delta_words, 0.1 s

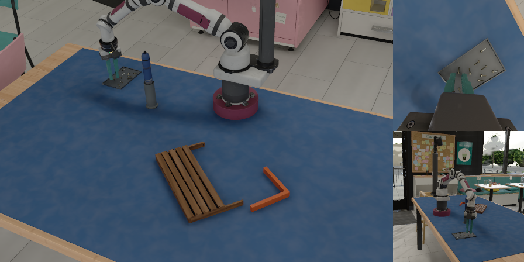R -400 1100 1805, -4 100 9, 94 0 35, 15. Camera 1130, -3 61 79, 100 6 0

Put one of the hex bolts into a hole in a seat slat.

R left 1 down 2 tipaway 0
